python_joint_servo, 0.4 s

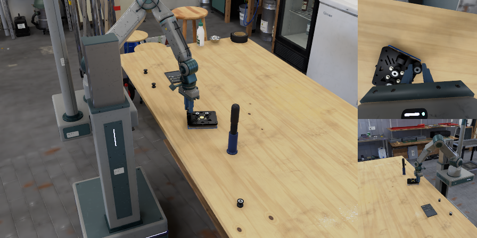R joints 76 43 -43 122 53 36 100, -94 -394 51, 0 -1 -100, 98 22 0, 23. Torso joints 496. Base. Camera -1564 210 1006, 79 -30 -54, -36 -93 -1
arm.servo_j([1.332, 0.753, -0.751, 2.125, 0.932, 0.631, 1.737])
arm.gripper.move(0.023)
torso.move(0.496)
base.move(0.000, 0.000, 0.000)

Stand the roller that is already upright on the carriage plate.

arm.servo_j([1.334, 0.757, -0.745, 2.125, 0.938, 0.627, 1.734])
arm.gripper.move(0.000)
